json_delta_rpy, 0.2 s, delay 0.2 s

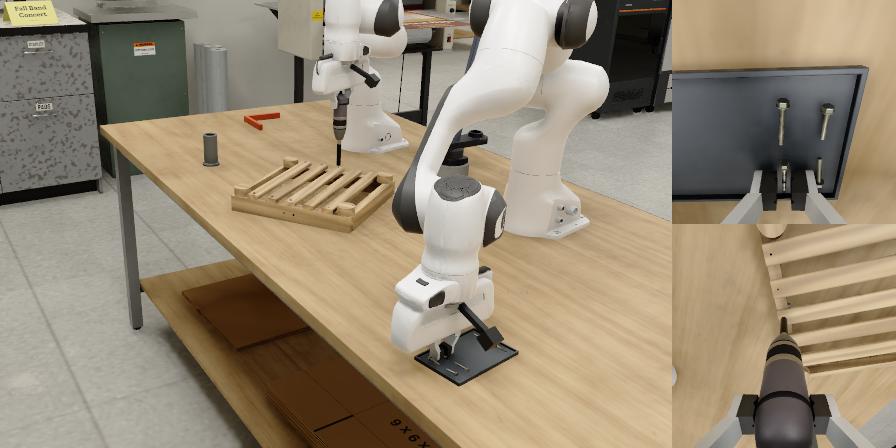R 313 -79 226, 0 0 -100, 92 40 0, 35. L 595 707 16, 0 0 -100, 99 13 0, 9. Camera 1286 1488 658, -49 -79 -38, -86 52 3

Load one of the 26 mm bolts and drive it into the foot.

{"right": {"position": {"x": -0.3, "y": 0.1, "z": -0.4}, "grip": 0.00}, "left": {"grip": 0.12}}
